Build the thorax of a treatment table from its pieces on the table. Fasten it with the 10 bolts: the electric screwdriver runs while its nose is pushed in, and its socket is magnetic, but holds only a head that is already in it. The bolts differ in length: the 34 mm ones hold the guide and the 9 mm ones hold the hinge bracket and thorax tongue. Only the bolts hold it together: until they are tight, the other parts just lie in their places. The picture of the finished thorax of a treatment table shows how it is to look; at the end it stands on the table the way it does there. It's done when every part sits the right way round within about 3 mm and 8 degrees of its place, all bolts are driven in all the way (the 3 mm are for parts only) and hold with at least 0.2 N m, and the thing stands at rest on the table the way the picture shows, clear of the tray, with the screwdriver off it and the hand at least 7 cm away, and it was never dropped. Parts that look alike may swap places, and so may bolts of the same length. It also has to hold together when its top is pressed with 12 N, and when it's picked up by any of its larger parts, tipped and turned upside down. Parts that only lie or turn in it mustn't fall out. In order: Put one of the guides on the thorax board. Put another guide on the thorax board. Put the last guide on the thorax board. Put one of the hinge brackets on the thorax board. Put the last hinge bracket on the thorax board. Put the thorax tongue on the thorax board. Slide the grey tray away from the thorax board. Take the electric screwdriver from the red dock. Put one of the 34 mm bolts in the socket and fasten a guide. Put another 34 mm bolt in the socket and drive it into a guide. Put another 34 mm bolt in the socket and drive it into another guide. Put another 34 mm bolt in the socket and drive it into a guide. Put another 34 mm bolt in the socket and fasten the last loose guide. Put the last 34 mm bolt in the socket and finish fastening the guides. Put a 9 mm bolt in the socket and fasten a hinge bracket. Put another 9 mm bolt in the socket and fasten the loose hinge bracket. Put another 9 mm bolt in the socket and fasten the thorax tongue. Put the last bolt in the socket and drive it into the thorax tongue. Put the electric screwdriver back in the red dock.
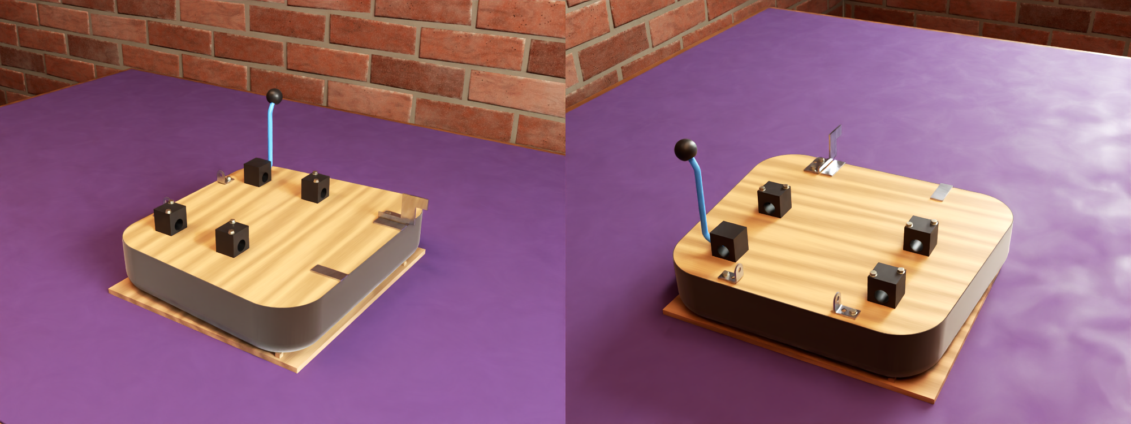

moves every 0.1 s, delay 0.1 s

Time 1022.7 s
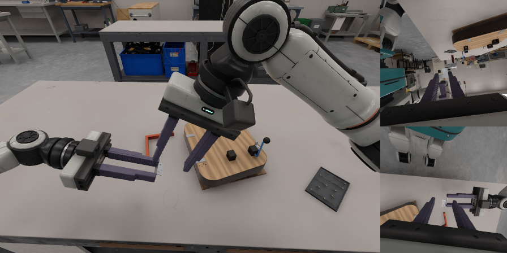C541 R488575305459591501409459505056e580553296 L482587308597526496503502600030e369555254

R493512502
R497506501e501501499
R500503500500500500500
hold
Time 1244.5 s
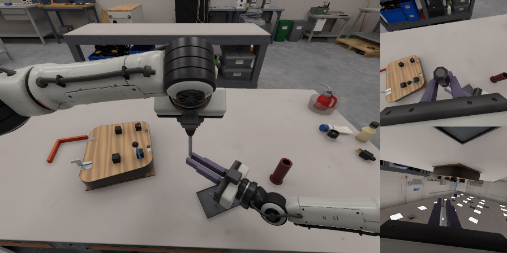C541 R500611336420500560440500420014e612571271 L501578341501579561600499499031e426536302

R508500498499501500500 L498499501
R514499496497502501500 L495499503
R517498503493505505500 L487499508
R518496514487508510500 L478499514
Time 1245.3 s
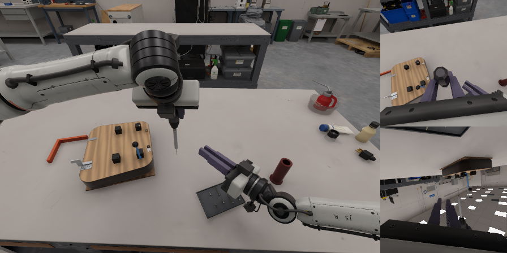C541 R513608348435504576430459442014e616571268 L484578352501579561600499499031e410538297

R525503539476521525500 L462501528500500500500
R526508535475522525500 L460501528e474501486
R527512531475523525500e491500510 L459500527
R527516526476524525507 L459499526e479501487
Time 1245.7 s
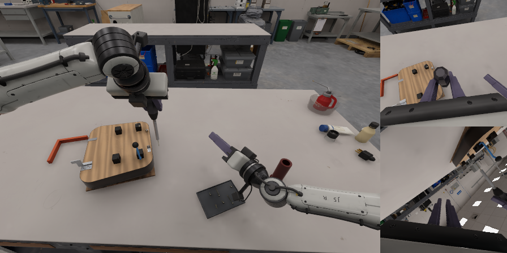C541 R525612365459515590442419487014e612574271 L467581365501579561600499499031e399542291

R526521520477524524500 L459500525500501500500
R523520514477525524515 L459498525
R518525504476525524500 L458502523
R516524498476526523500 L458499525
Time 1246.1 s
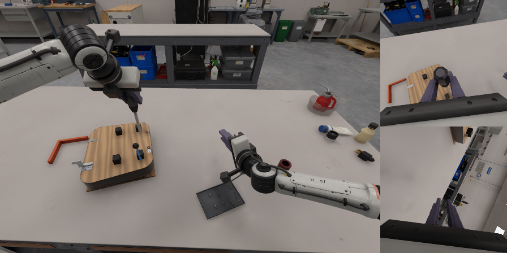C541 R536621373483538591481408534029e607574274 L448581376502580560600499498031e392542286

R513524491476527522500 L459498525
R508522484476528521500 L460498525
R503519476476528520500e487505511 L463499525
R499515468476528518500 L467499523e502498502
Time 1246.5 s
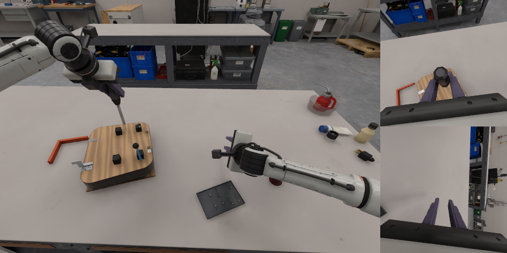C541 R540631368501566575531429563029e601576278 L430581387502580560600499498031e390543285

R494510461475528517500 L477499517
R488507456474528516500 L488498510
R484507454473527514500 L496509504
R480504455474526512500 L500519501
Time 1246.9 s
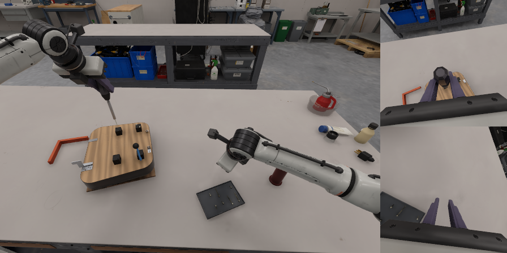C541 R537636350506591542573467560029e594579281 L421582394502579561600499498031e391543286

R478502456476523509500 L501519499
R479501458478520507500 L501508499
R485501467483515504500
R491500480490508502500e494505504 L501499499500501500500
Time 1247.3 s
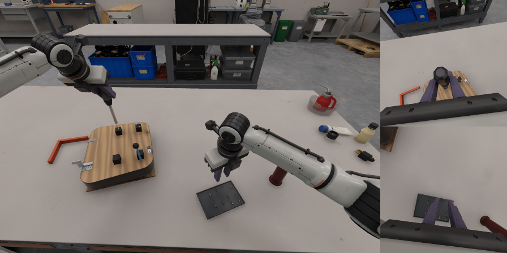C541 R528637331501600507592496538029e585582283 L421588394502579561600499498031e391545285

R496500491496504501500 Le499498500
hold
R500499500
L500500499
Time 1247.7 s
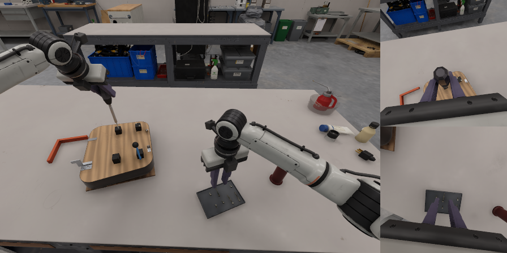C541 R526636328500600501594500533029e585581283 L421587394502579561600499497031e390544285

hold
hold
hold
hold
hold
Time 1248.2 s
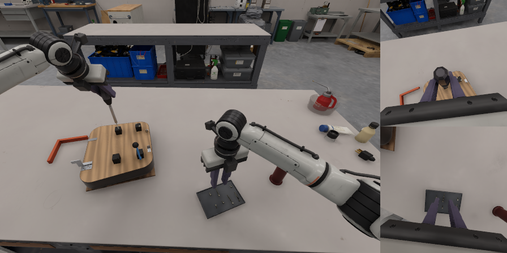C541 R526636328500600501594499533029e585581283 L421587394502579561600499497031e390544285

hold
hold
hold
hold
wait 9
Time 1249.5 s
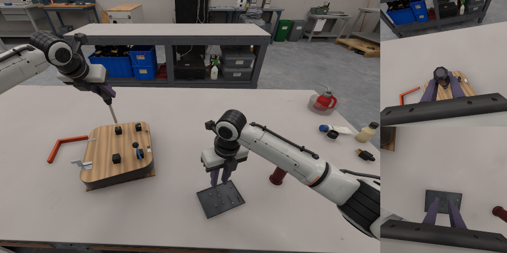C541 R526636328500600501594499533029e585581283 L421587394502579561600499497031e391544285

hold
hold
hold
hold
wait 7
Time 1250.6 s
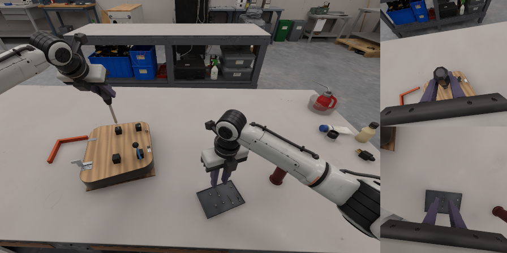C541 R526636328500600501594499533029e585581283 L421587394502579561600499497031e390544285

hold
hold
hold
hold
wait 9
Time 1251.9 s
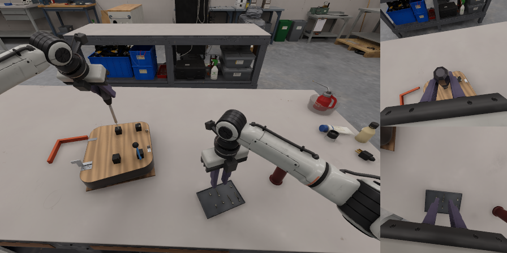C541 R526636328500600501594499533029e585581283 L421587394502579561600499497031e390544285

hold
hold
hold
hold
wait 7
